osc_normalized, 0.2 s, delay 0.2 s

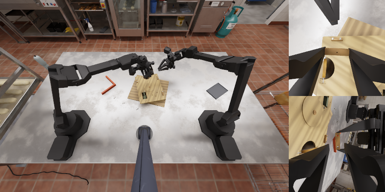R 424 -108 910, -38 85 -37, -30 26 92, 22. L 403 -55 899, 30 -51 -81, -95 -20 -22, 33. Head 0 60. Camera -93 0 1412, 50 0 -87, 0 -100 0

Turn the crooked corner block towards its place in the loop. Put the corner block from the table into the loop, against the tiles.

[-0.028, 0.054, -0.017, 0.001, 0.005, 0.003, 0.33, 0.000, 0.000, 0.000, 0.000, 0.000, 0.000, 0.29, 0.000, 0.000]
